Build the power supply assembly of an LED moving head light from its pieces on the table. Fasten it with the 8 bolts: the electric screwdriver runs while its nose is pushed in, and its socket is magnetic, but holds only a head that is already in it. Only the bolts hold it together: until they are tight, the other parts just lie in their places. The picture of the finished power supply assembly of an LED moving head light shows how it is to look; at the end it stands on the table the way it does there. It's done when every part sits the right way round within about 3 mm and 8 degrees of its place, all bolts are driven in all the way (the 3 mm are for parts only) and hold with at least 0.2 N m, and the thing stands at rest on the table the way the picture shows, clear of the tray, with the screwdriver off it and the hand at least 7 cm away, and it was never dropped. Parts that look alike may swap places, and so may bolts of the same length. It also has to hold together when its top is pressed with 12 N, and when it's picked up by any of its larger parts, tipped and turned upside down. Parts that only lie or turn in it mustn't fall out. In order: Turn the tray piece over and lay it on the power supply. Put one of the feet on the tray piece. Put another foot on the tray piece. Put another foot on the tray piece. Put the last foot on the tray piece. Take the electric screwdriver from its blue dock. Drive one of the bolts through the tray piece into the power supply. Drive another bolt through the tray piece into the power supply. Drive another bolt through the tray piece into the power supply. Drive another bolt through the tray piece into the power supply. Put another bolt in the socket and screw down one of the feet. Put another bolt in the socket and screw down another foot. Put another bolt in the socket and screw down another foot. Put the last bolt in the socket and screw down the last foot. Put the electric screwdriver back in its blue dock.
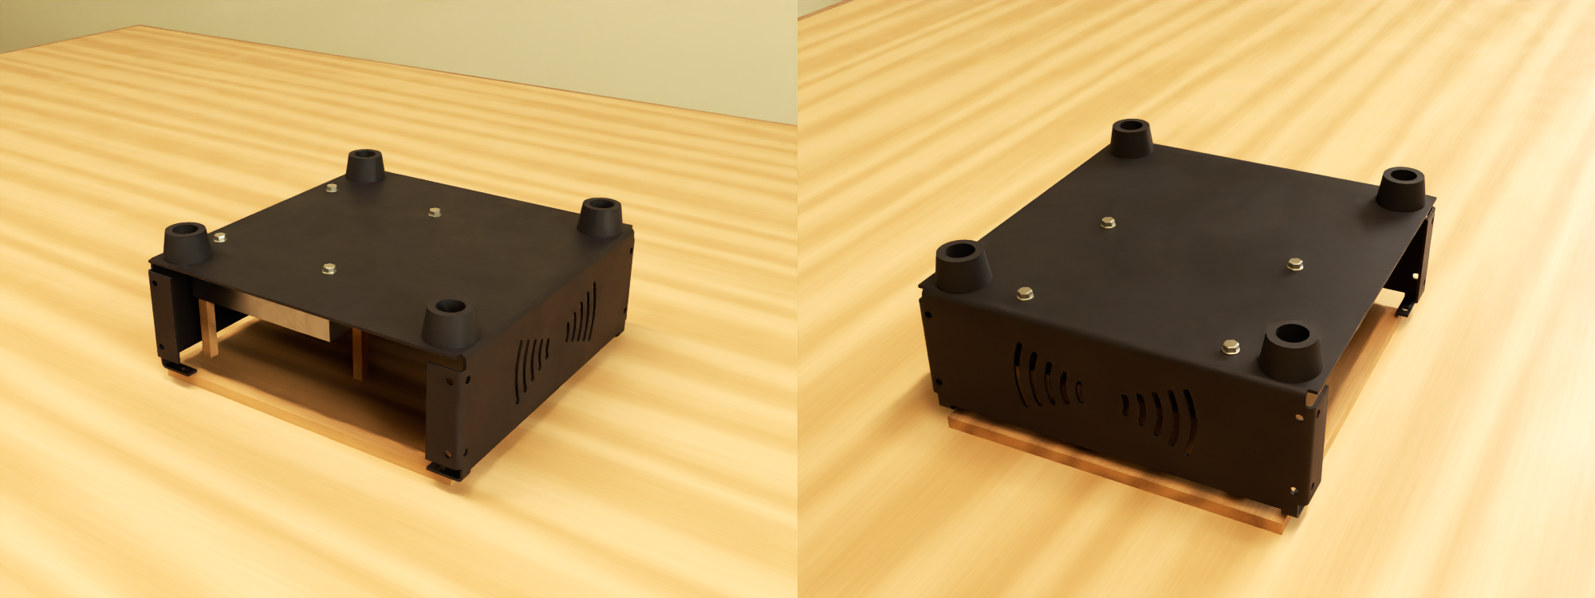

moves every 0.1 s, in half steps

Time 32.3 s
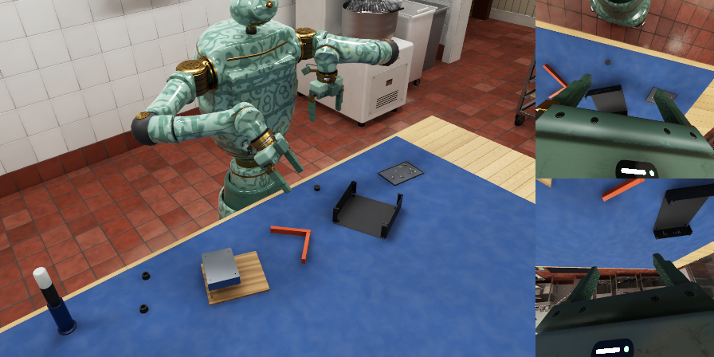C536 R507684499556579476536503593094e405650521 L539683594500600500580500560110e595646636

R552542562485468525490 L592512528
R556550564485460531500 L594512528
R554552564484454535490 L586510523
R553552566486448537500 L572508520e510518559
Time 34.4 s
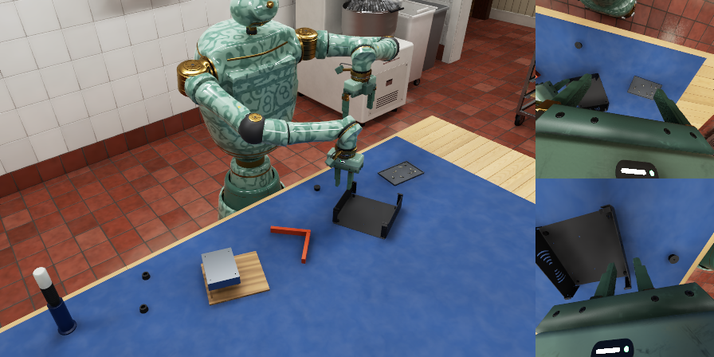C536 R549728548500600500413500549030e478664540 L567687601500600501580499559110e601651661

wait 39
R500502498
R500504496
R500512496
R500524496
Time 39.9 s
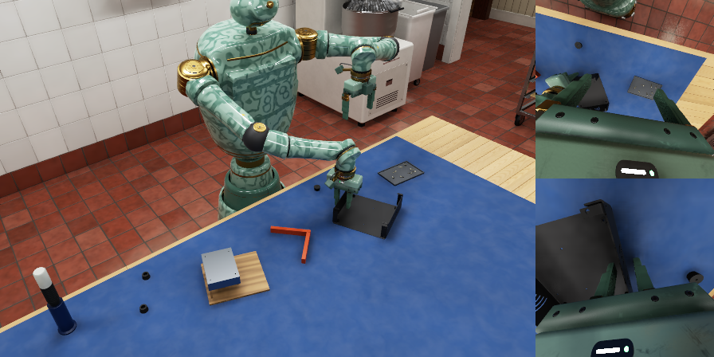C536 R549748547500600500413500549030e479675546 L567687601500600501580499559110e601651661

hold
hold
hold
hold
hold
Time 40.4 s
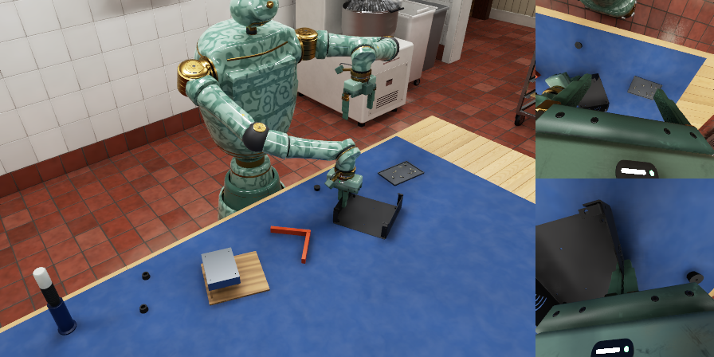C536 R549748547500600500413500549001e479675546 L567687601500600500580499559110e601651661

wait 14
R500494500
R500484500
R500466500
R502442498e496464479
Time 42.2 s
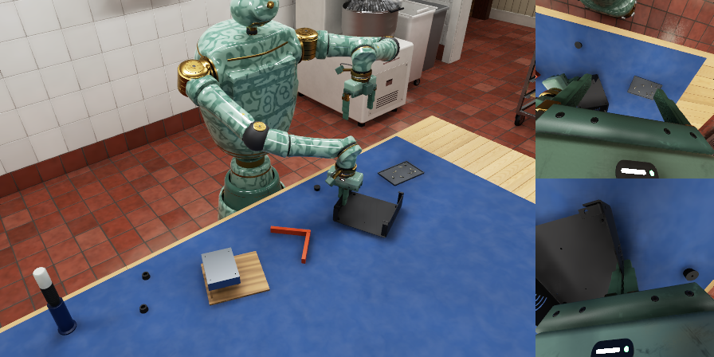C536 R549744546499600501413498549001e479674546 L567687601500600501580499559110e601652661

R507420493
R516408480
R525416468
R530434461
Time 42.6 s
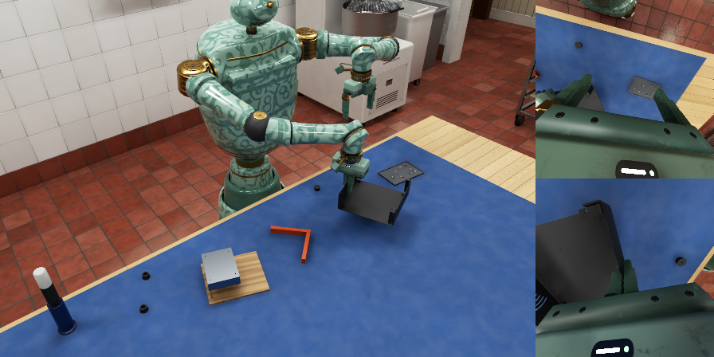C536 R553728542498600501413498549001e481664544 L567687601500600501580499559110e601651661

R530456465
R521472474
R512482485
hold
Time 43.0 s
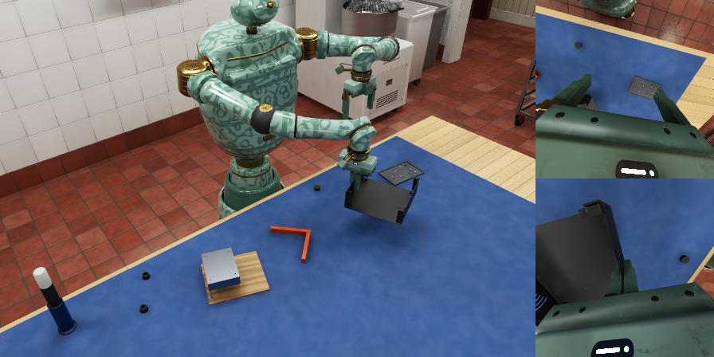C536 R556723537498600501413498549001e486660548 L567687601500600501580499559110e601651661

R504494498
R504496500496500496500
L500498502
R500494500497500494500
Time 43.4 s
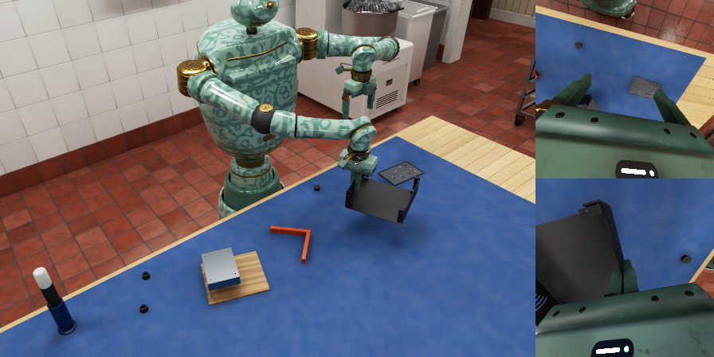C536 R556723537499600500413499549001e486660548 L567687601500600501580499559110e601651661

hold
hold
hold
R502496500
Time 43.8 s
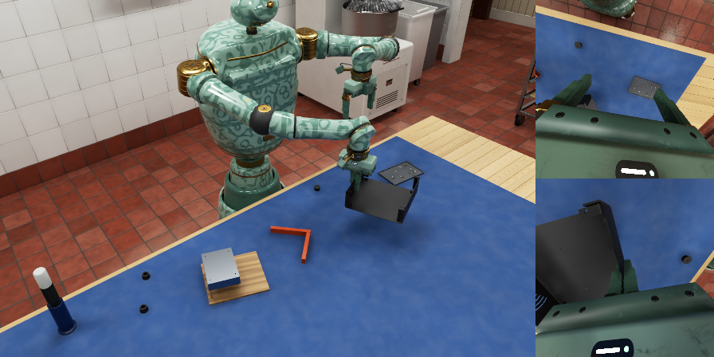C536 R556723537500600500413500549001e485661547 L567687601500600501580499560110e601651661

hold
B500497500
B500488500
B500475500
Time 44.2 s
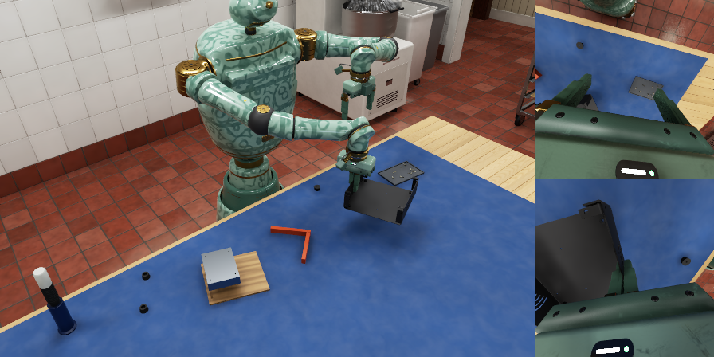C536 R554723535499600500413500549001e484661546 L565687600500600500580500560110e600651660

B501464500
B501454500
B501445500
B501440500
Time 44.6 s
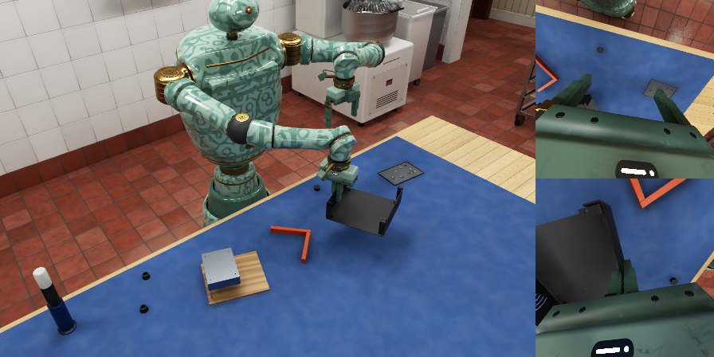C536 R540723524499600500413500549001e469661534 L551687589500600500580500559110e585651649

B501436499
B501436499
B501438500
B501442500
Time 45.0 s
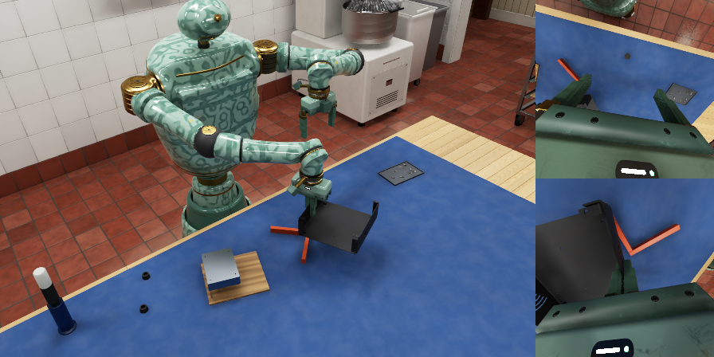C536 R516723506500600500413500549001e447661518 L527687570500600501580499559110e564651632

B501449500
B501458500
B500470500
B500482500
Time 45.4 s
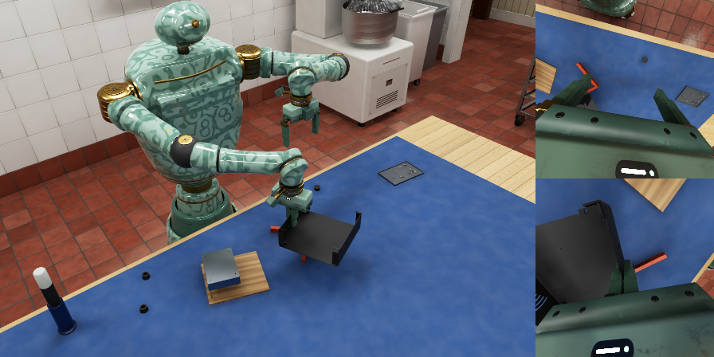C536 R503723496500600500413500549001e433661507 L514687560501600501580499559110e549651621

hold
hold
hold
hold
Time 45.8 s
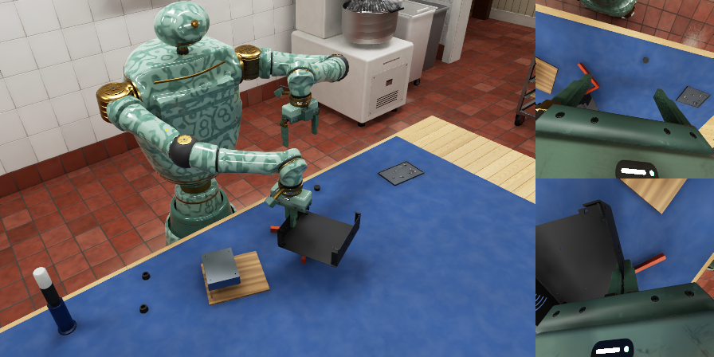C536 R503723496500600500413500549001e431661506 L514687560500600501580499559110e548651620

hold
hold
hold
hold
hold
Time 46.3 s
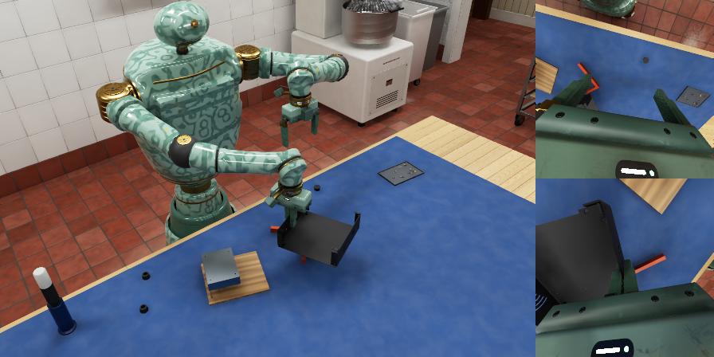C536 R503723496500600500413500549001e431661506 L514687560500600501580499559110e548651620

hold
R498494502
hold
hold
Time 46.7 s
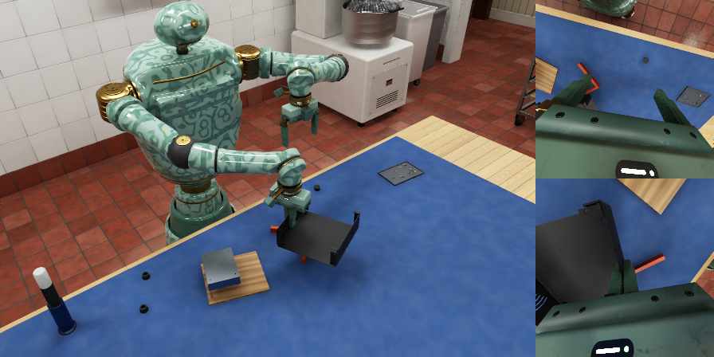C536 R502723496500600500413500549001e431661506 L514687560500600501580499559110e548651620

R502496500
hold
hold
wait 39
L498498502500500500494
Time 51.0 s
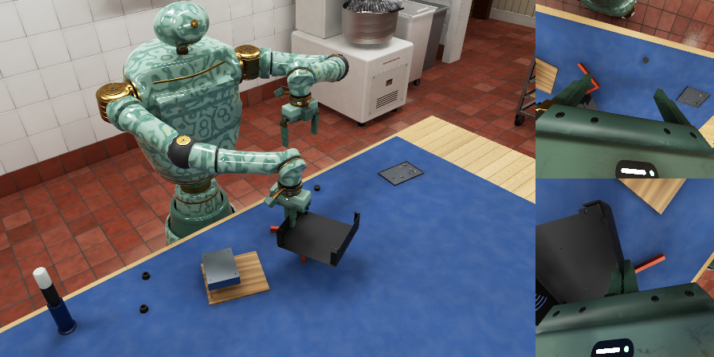C536 R502723496500600500413500549001e431661506 L514687560500600501580499559110e548651620

R496490504 L492502495494498503500
R489482507 L487508487487496507486
R474472513 L480514478472492515500
R459462522 L473516467459486526485
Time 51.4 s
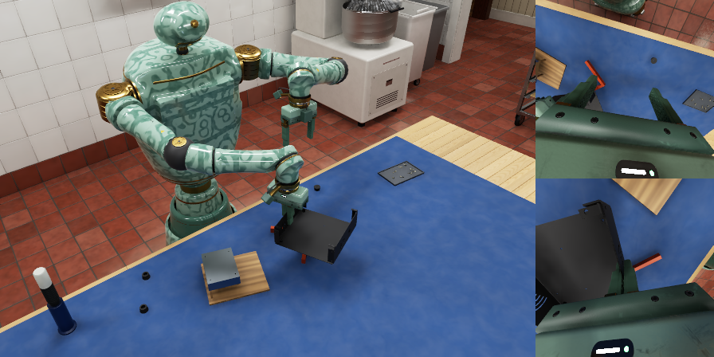C536 R500721498500600500413500549001e427660502 L511689557495599490578510561092e547656623

R446450533 L466520458444482536500
R436442539 L463518452435478545486e470590597
R432440539498498498500 L463514454430480551500
R432440539 L466508456430482553500
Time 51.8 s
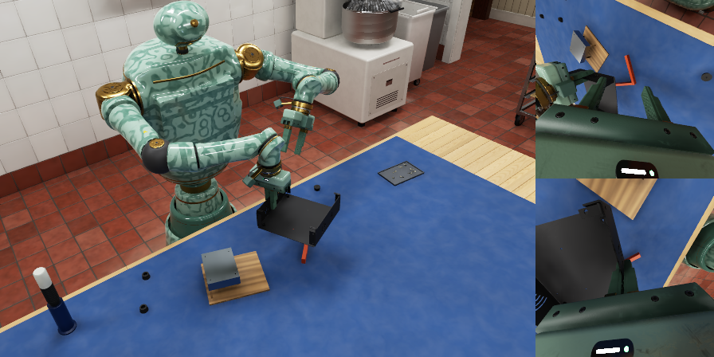C536 R487710505500600499413501549001e416654491 L504693548470580448558559556063e542673641

R434440539 L466506456430484557485e436582592
R431438541500498498500 L466504456429486561500
R434440537 L472506461436486558488e399618542
R444448532 L477506467447488549500
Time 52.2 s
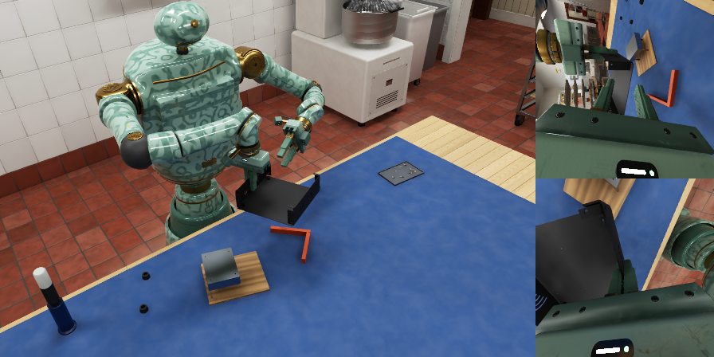C536 R473699513501600499413501549001e406644485 L497695538453529417520595522036e526693655

R459460524 L481508474460494538494
R474474515 L486508480473496525500
R487484509 L491504489484498514500
R496490504
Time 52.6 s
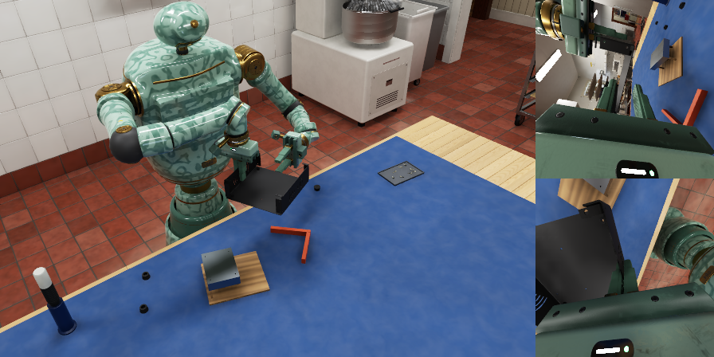C536 R466694517500600499412500548001e402640483 L494696534453501412500600501030e510708653

hold
hold
L498500500
hold
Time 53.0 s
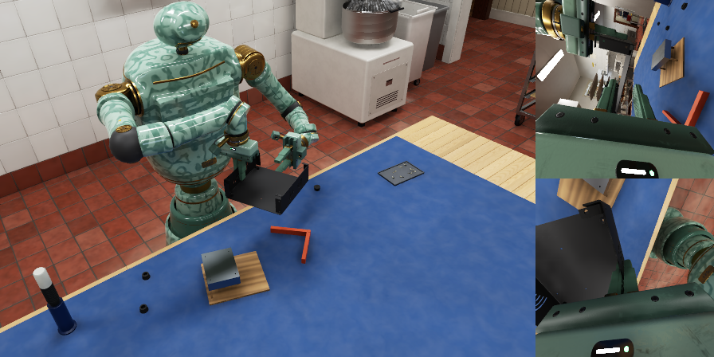C536 R466693517500600500412500548001e402640484 L494696534453500412500600500030e509709653

hold
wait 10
L498498498
L495498493
L491498487
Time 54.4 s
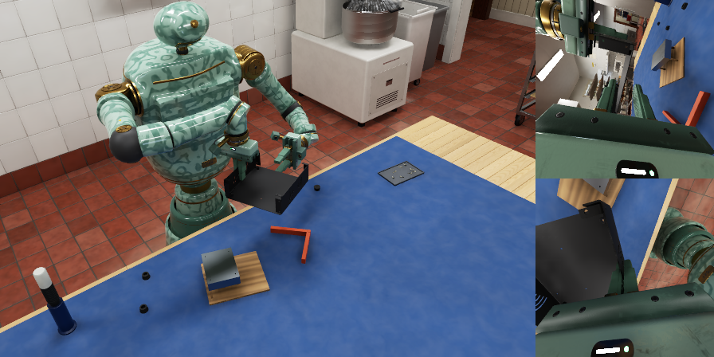C536 R466693517500600500412500548001e402640484 L493696533453500412499600500030e510709652

L486498478
L479498468
L476498457
L473498453
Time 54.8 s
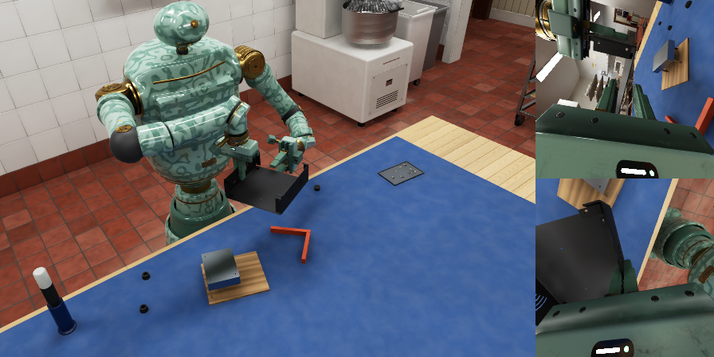C536 R466693517500600500412500548001e402640484 L490696526452500412499600500030e510711645

L471498451
L473498455
L478500461
L486500476
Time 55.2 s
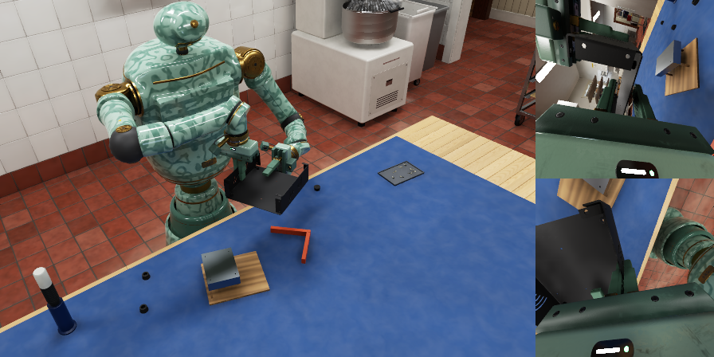C536 R466693517500600500412500548001e402640484 L484696516452500412500600500030e509713635

hold
hold
hold
L498498500500500500470
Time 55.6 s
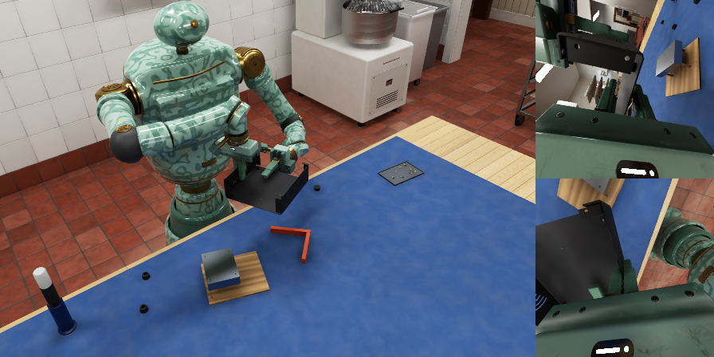C536 R466693517500600500412500548001e402640484 L484697515453500412499600500030e509713634

L498498500
hold
R500496502
hold
hold
L500498502
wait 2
